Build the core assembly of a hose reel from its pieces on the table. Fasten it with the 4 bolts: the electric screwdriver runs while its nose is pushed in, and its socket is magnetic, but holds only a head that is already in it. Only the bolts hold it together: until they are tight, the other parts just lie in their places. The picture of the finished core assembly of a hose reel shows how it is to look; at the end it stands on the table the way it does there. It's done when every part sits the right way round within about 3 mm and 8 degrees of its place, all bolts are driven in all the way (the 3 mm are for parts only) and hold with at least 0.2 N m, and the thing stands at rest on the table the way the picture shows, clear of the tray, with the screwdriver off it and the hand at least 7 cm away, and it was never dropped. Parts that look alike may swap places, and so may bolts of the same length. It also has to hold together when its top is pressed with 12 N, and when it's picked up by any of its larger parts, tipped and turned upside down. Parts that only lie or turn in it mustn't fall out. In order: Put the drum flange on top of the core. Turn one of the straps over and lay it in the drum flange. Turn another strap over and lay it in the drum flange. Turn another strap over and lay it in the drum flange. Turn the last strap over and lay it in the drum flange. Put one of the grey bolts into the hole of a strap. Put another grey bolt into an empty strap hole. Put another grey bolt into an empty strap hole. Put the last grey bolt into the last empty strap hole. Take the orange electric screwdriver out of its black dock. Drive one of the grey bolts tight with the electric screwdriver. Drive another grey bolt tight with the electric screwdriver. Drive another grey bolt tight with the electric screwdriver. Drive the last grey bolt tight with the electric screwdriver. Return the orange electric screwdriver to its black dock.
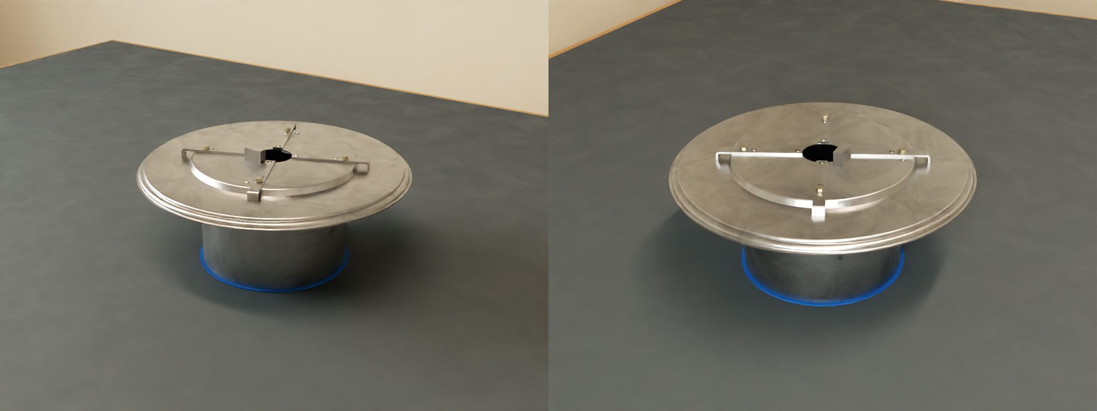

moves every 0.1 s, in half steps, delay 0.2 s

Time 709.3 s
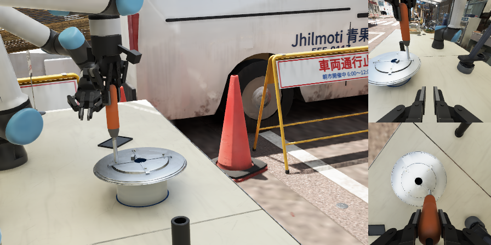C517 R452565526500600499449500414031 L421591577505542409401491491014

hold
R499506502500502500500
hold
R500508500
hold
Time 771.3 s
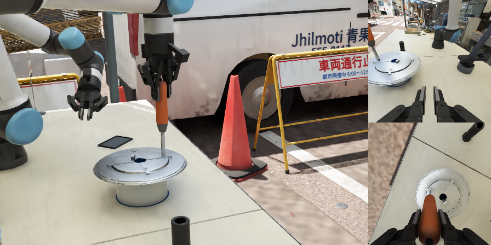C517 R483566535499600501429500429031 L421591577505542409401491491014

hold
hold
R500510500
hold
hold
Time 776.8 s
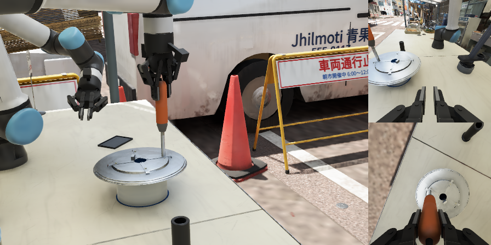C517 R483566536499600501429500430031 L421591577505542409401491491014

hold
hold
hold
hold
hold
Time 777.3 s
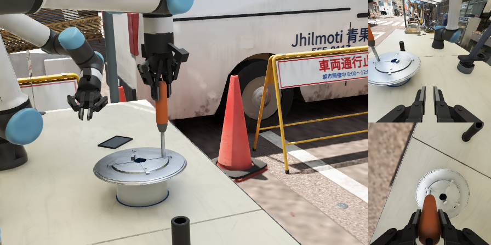C517 R483566536499600501429500430031 L421591577505542409401491491014

hold
hold
hold
hold
hold
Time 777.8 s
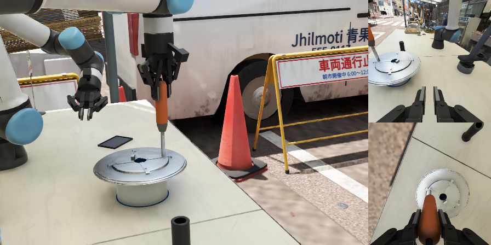C517 R483566536499600501429500430031 L421591577505542409401491491014

hold
hold
hold
hold
hold
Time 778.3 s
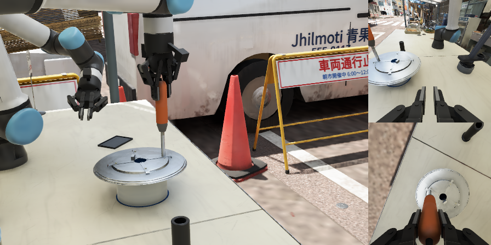C517 R483566536499600501429500430031 L421591577505542409401491491014

hold
hold
hold
hold
hold
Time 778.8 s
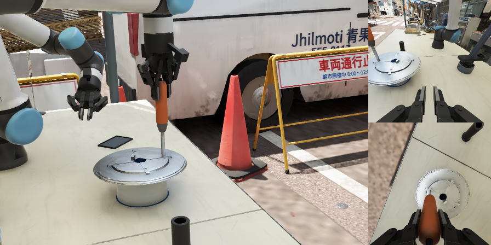C517 R483566536499600501429500430031 L421591577505542409401491491014

hold
hold
hold
hold
hold
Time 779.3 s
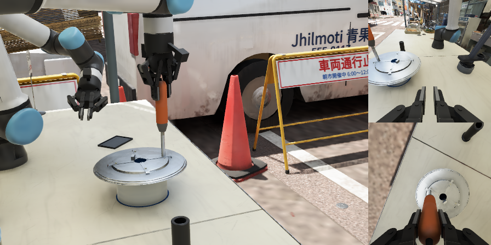C517 R483566536499600501429500430031 L421591577505542409401491491014

hold
hold
hold
hold
hold
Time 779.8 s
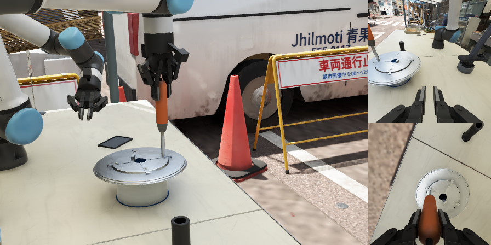C517 R483566536499600501429500430031 L421591577505542409401491491014

hold
hold
hold
hold
hold
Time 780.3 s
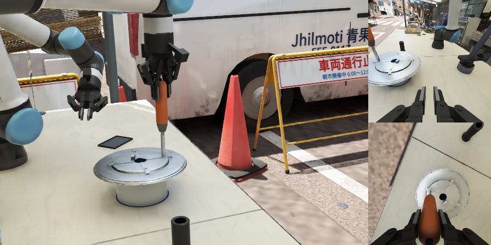C517 R483566536499600501429500430031 L421591577505542409401491491014

hold
hold
hold
hold
hold
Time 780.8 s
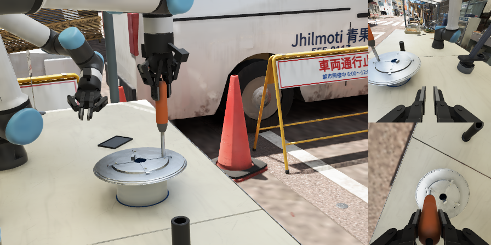C517 R483566536499600501429500430031 L421591577505542409401491491014

hold
hold
hold
hold
hold
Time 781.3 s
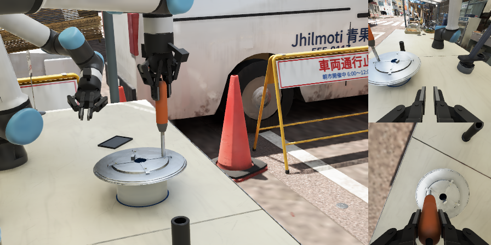C517 R483566536499600501429500430031 L421591577505542409401491491014

hold
hold
hold
hold
hold
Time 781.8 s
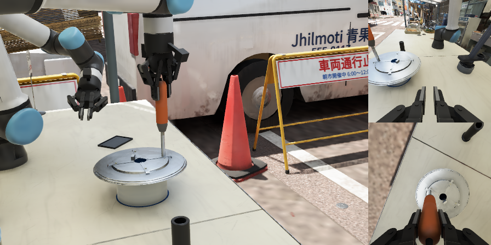C517 R483566536499600501429500430031 L421591577505542409401491491014

hold
hold
hold
hold
hold
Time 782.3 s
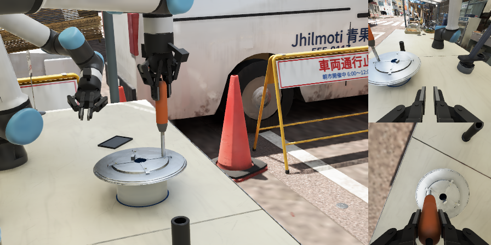C517 R483566536499600501429500430031 L421591577505542409401491491014

hold
hold
hold
hold
hold
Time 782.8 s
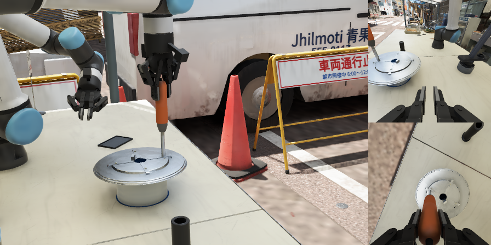C517 R483566536499600501429500430031 L421591577505542409401491491014

hold
hold
hold
hold
hold
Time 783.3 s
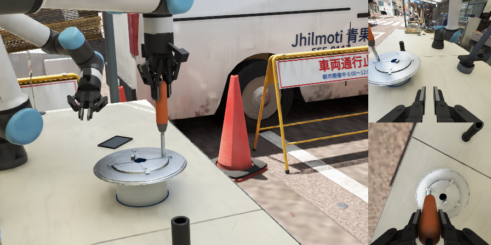C517 R483566536499600501429500430031 L421591577505542409401491491014

hold
hold
hold
hold
hold
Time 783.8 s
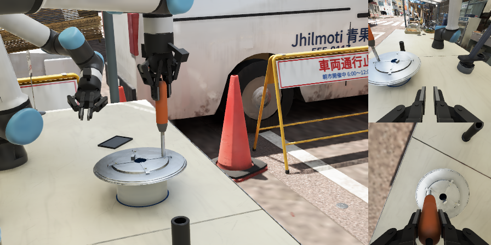C517 R483566536499600501429500430031 L421591577505542409401491491014

hold
hold
hold
hold
hold
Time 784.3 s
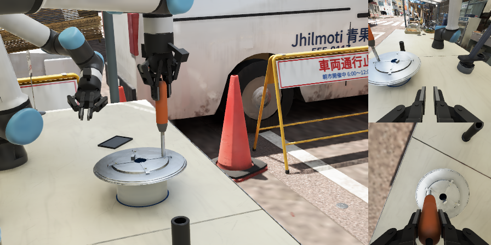C517 R483566536499600501429500430031 L421591577505542409401491491014

hold
hold
hold
hold
hold
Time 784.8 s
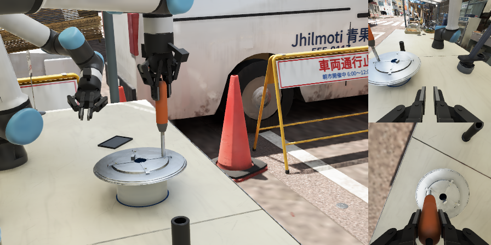C517 R483566536499600501429500430031 L421591577505542409401491491014

hold
hold
hold
hold
hold
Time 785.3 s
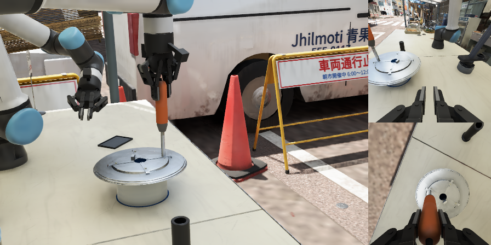C517 R483566536499600501429500430031 L421591577505542409401491491014

hold
hold
hold
hold
hold
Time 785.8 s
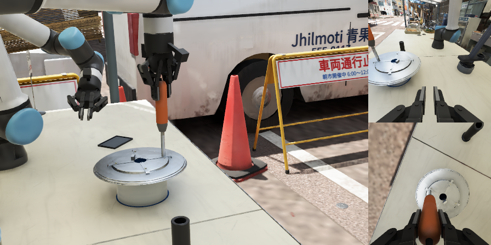C517 R483566536499600501429500430031 L421591577505542409401491491014

hold
hold
hold
hold
hold
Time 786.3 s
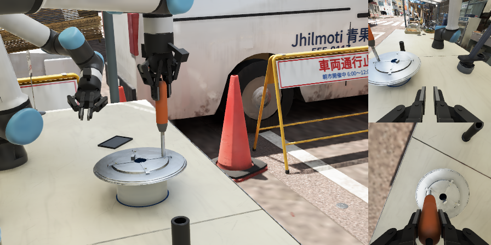C517 R483566536499600501429500430031 L421591577505542409401491491014

hold
hold
hold
hold
hold
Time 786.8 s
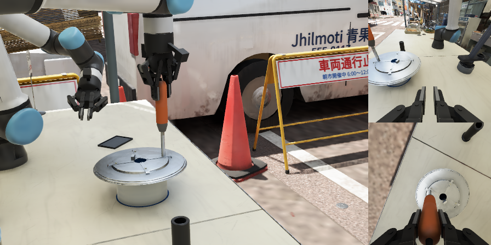C517 R483566536499600501429500430031 L421591577505542409401491491014

hold
hold
hold
hold
hold
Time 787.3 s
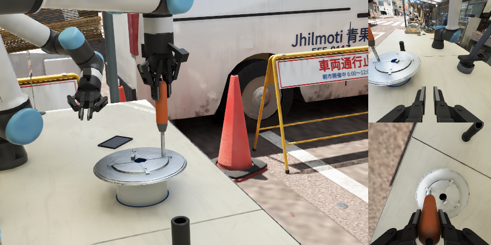C517 R483566536499600501429500430031 L421591577505542409401491491014

hold
hold
hold
hold
hold
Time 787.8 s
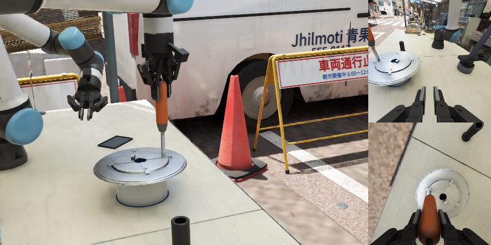C517 R483566536499600501429500430031 L421591577505542409401491491014

hold
hold
hold
hold
hold
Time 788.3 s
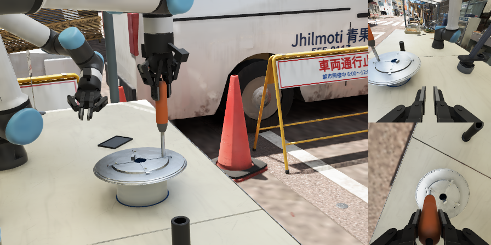C517 R483566536499600501429500430031 L421591577505542409401491491014

hold
hold
hold
hold
hold
